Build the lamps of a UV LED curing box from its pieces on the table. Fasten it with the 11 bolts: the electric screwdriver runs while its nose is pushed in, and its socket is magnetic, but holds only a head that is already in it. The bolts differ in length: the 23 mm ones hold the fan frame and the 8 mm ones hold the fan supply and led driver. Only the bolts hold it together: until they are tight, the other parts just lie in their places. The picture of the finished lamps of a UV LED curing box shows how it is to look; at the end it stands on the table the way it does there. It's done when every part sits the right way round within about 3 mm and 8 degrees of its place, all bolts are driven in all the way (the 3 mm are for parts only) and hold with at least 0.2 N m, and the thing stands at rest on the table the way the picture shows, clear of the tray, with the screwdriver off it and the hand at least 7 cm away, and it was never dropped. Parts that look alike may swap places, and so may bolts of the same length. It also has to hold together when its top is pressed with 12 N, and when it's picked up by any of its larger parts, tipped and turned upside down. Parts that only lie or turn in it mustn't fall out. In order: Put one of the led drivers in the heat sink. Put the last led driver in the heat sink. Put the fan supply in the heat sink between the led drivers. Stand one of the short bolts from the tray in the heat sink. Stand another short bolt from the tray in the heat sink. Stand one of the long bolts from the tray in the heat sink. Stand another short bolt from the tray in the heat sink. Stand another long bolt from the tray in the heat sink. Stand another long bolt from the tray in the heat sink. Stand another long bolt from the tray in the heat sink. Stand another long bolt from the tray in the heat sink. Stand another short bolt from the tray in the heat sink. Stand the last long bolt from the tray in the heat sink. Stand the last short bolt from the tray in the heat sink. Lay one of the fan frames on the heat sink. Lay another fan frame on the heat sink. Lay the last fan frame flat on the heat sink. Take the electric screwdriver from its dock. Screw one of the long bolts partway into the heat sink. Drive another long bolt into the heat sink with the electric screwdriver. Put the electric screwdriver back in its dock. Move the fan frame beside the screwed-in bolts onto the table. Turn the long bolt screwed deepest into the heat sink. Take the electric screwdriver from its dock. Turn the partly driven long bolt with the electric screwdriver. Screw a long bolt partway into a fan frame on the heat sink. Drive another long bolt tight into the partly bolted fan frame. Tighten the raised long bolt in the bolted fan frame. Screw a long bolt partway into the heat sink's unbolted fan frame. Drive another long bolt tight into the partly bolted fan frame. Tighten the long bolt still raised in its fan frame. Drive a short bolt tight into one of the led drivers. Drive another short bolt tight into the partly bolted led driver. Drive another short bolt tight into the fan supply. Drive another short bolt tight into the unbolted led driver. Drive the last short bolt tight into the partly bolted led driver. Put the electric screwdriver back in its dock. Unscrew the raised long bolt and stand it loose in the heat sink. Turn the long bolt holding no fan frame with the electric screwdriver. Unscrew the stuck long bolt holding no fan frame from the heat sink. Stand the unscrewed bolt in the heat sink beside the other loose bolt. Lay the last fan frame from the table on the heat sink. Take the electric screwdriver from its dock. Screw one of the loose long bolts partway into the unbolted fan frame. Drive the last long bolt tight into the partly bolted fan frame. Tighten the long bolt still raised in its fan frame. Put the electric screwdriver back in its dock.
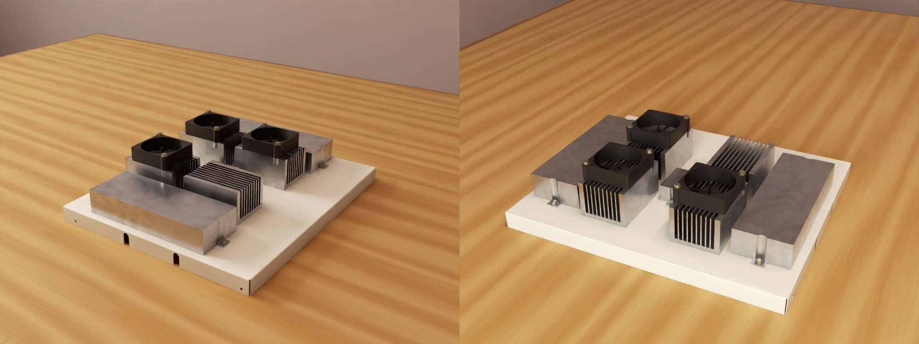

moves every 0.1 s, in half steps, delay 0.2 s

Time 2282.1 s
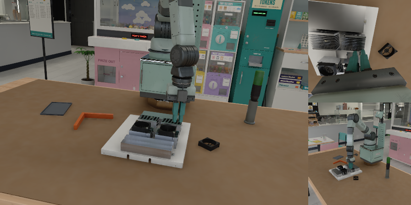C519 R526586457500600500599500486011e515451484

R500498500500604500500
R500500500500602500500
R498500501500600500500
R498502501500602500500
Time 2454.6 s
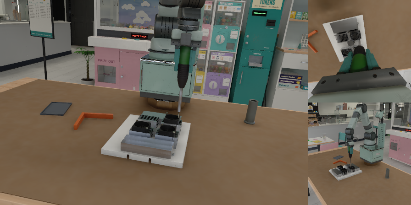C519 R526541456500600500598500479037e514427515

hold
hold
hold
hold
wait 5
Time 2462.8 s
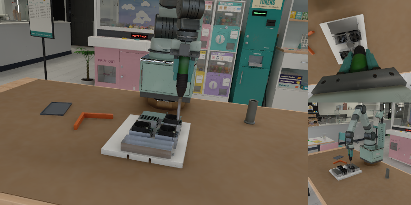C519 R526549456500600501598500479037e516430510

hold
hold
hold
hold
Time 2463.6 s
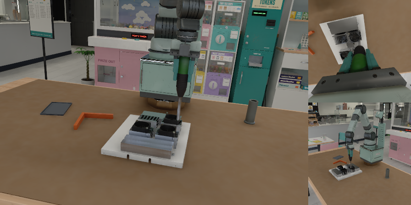C519 R526549456500600501598500479037e516430510

hold
hold
hold
hold
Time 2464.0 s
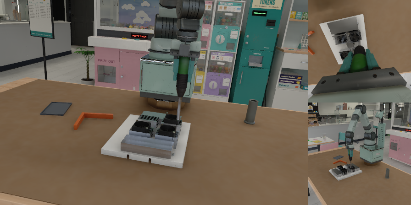C519 R526549456500600501598500479037e516430510

hold
hold
R500504500
hold
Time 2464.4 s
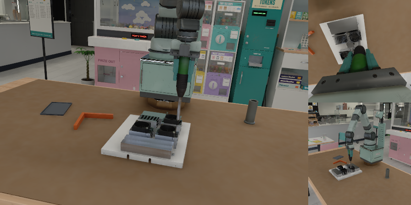C519 R526549456500600501598500479037e516430510

hold
hold
hold
hold
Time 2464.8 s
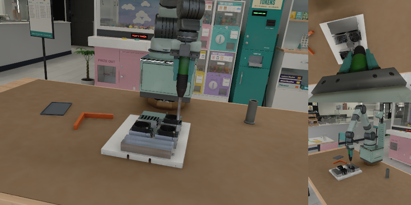C519 R526549456500600501598500479037e516430510

hold
hold
R498504501
hold
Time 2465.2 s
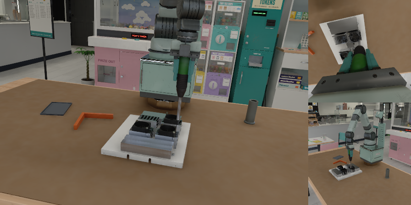C519 R526549456500600501598500479037e516430510

hold
R500504500
hold
hold
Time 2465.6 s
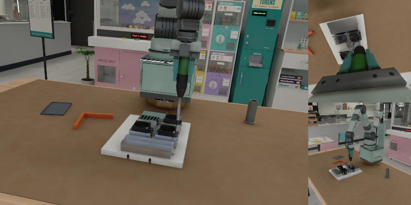C519 R526549457500600500598500479037e516430510

hold
R500504500
hold
hold
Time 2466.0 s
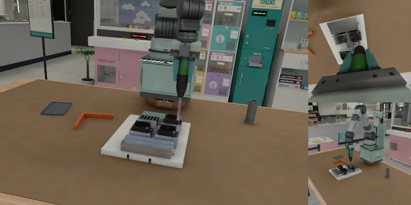C519 R526549457500600500598500479037e516430510

hold
hold
hold
hold
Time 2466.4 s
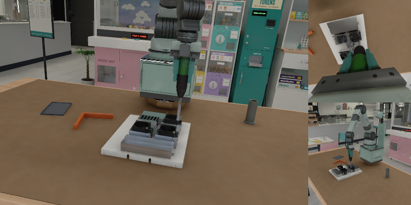C519 R526549456500600500598500479037e516430510

hold
hold
hold
hold
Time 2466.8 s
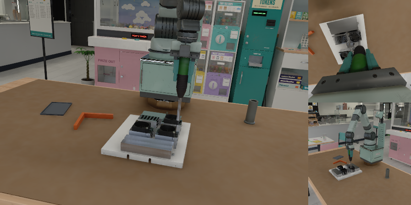C519 R526550456500600500598500479037e516430510

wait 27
R498504501
R498506501
hold
R500506500
hold
R500506500
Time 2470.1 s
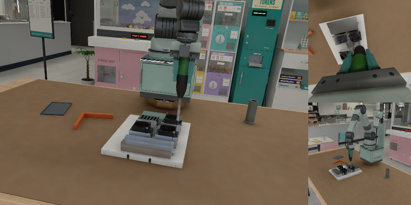C519 R526550457500600500598500479037e516430510

hold
hold
R498506501
hold
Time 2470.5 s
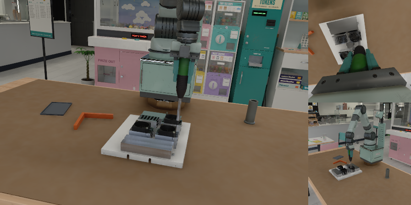C519 R526550457500600500598500479037e516430509

R500506500
R500506500
hold
hold
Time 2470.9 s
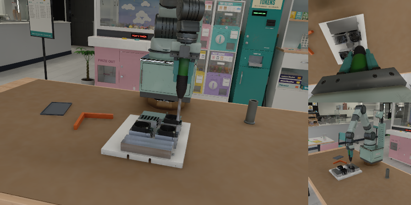C519 R526550457500600500598500480037e516430509

hold
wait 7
R500504500
R498488501
R498468504
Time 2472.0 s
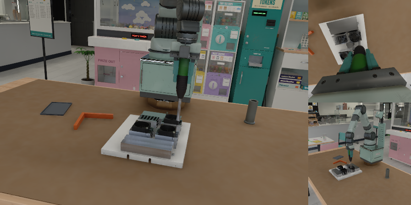C519 R526550457500600500598500479037e516430509

R486450519
R473440535
R463444552
R463460559
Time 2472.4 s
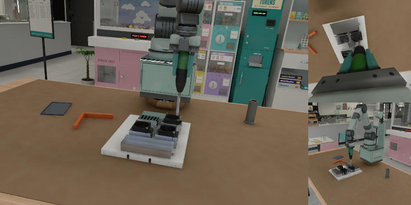C519 R523542460500600500598500479037e515426518

R471484549
R479504534
R490512517
R497508507
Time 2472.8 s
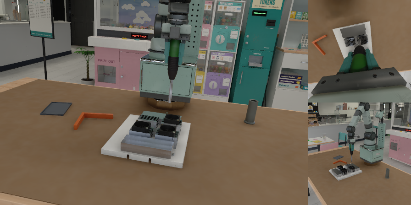C519 R517538470500600500598500479037e513422528

R500504500
R502504499
R500504500
R500504500
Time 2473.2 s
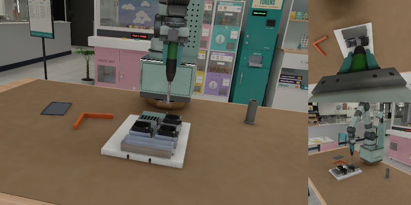C519 R517540471500600500598500479037e513422527

R500502500
hold
hold
hold
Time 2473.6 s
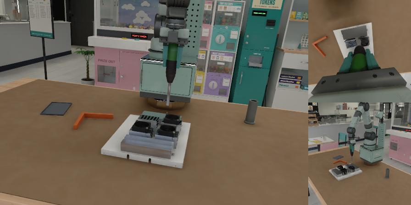C519 R517541471500600500598500479037e513422526

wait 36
R499502498
R499508498
R497510499
R498510501
R500508500
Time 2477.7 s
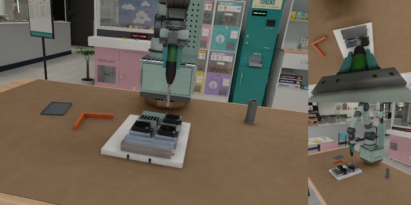C519 R517542471500600500598500479037e513423525

R500508500
R500508500
R501510502
R501508502
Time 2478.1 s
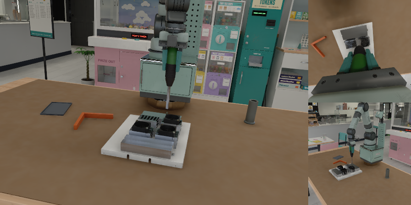C519 R517544471500600500598500479037e513424523

R500508500
R499508498
R500508500
R500508500
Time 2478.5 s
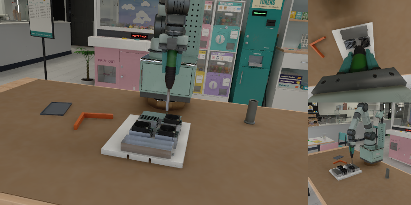C519 R517547471500600500598500479037e513424521

R502508499
R500498500
R500496500
hold
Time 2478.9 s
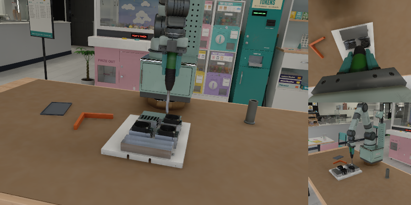C519 R517548471500600501598501479037e513425521

hold
hold
hold
hold
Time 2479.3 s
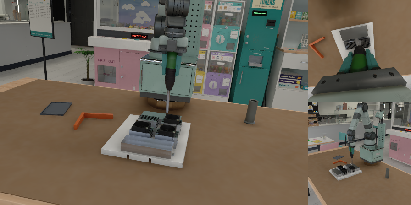C519 R517548471500600500598500479037e513425521

hold
hold
hold
R502500499
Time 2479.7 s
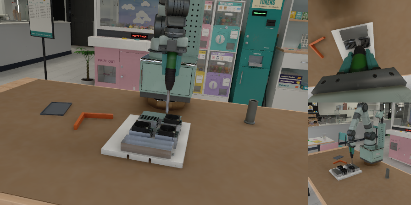C519 R517548471500600500598500479037e513425521

hold
R503500498
R503500501499500498500
hold
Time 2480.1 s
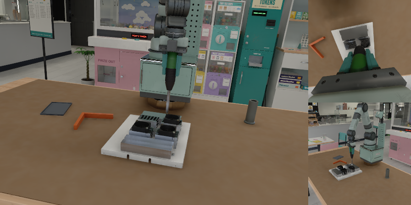C519 R517548471500600500598501479037e513425520

hold
R498500501
hold
R497500499
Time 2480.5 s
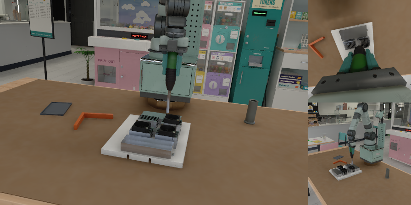C519 R517548471500600500598500479037e513424521

hold
hold
R500498500
hold
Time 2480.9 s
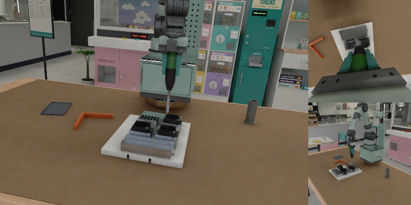C519 R517548471501600500598499479037e513425521

hold
R500498500
hold
hold
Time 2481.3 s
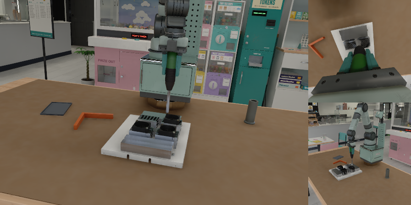C519 R517548471500600500598500479037e513425521

R500498500
R500502500
R500506500
R500508500
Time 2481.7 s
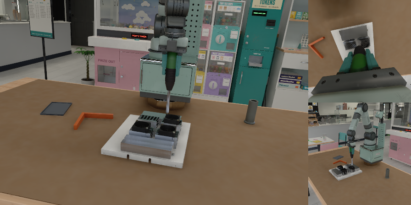C519 R517548471500600500598500479037e513425520

R500508500
hold
hold
R500506500
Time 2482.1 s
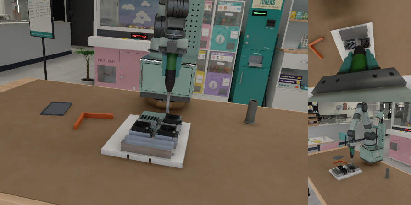C519 R517549471500600500598500479037e513425520

hold
hold
hold
R500506500
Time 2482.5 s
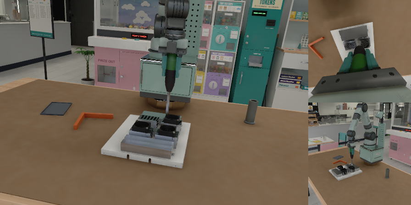C519 R517549471500600500598500479037e513425519

hold
R501506502
R501506502
hold
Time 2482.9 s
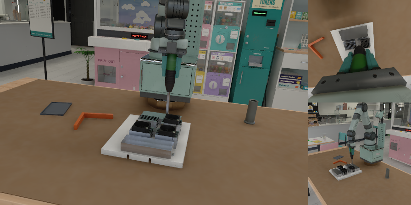C519 R517549471500600500598500479037e513425519

R500506500
hold
R500508500
hold
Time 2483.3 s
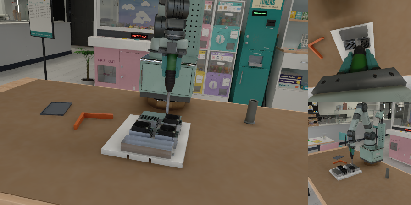C519 R517549471500600500598500479037e513425519

hold
hold
hold
hold
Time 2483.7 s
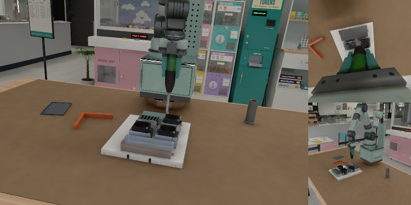C519 R517550471500600500598500479037e513425519

hold
hold
hold
hold
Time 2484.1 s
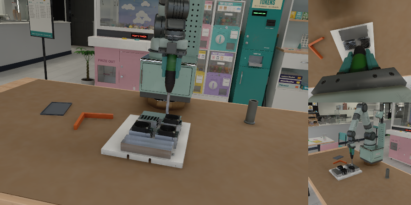C519 R517550471500600500598500479037e513425519

R500508500
hold
hold
hold
